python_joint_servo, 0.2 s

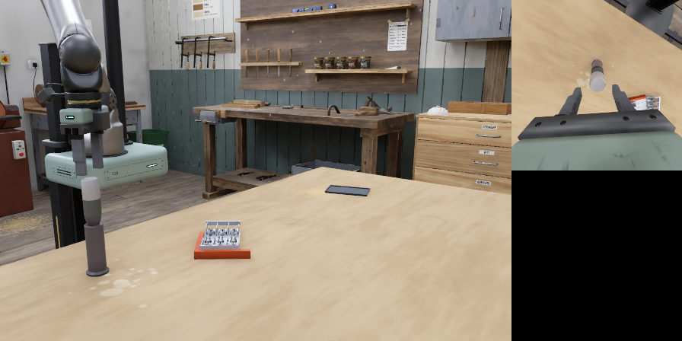R joints 62 28 33 106 -19 51 -48, 437 -286 238, 0 0 -100, -48 88 0, 58. Torso joints 549. Base. Camera 1271 -803 430, -60 77 -22, 79 61 0
arm.servo_j([1.082, 0.494, 0.580, 1.856, -0.340, 0.893, -0.840])
arm.gripper.move(0.058)
torso.move(0.549)
base.move(0.000, 0.000, 0.000)

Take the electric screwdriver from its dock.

arm.servo_j([1.074, 0.516, 0.567, 1.863, -0.355, 0.866, -0.831])
